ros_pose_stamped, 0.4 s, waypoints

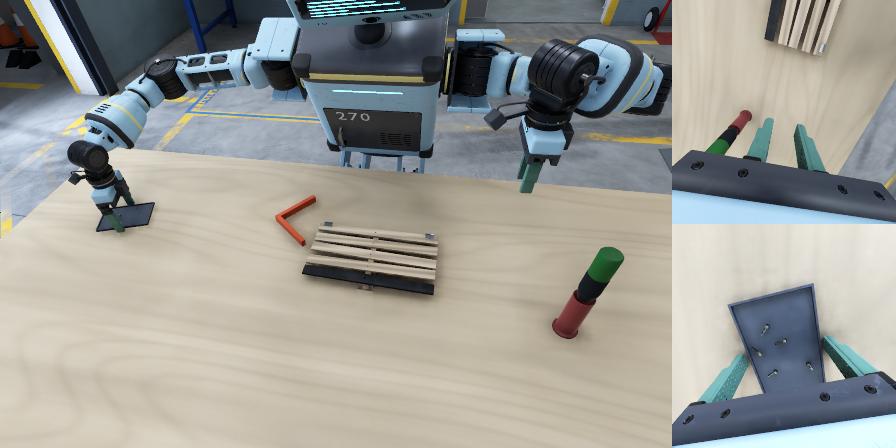R 400 -687 13, 0 0 -100, -94 -34 0, 106. L 431 342 283, 1 0 -100, -100 -3 -1, 30. Base. Camera 1065 166 767, -68 -21 -70, -23 97 -7
right_pose: {position: {x: 0.3996, y: -0.6873, z: 0.0129}, orientation: {x: 0.820, y: -0.573, z: -0.001, w: 0.000}}
right_gripper: {position: 0.1060}
left_pose: {position: {x: 0.4310, y: 0.3419, z: 0.2826}, orientation: {x: -0.717, y: 0.697, z: -0.002, w: 0.003}}
left_gripper: {position: 0.0301}
base: {forward: 0.0000, left: 0.0000, turn_left: 0.000}

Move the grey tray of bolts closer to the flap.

right_pose: {position: {x: 0.3999, y: -0.6872, z: 0.0130}, orientation: {x: 0.820, y: -0.572, z: 0.000, w: 0.000}}
right_gripper: {position: 0.0660}
left_pose: {position: {x: 0.4311, y: 0.3420, z: 0.2825}, orientation: {x: -0.717, y: 0.697, z: -0.003, w: 0.002}}
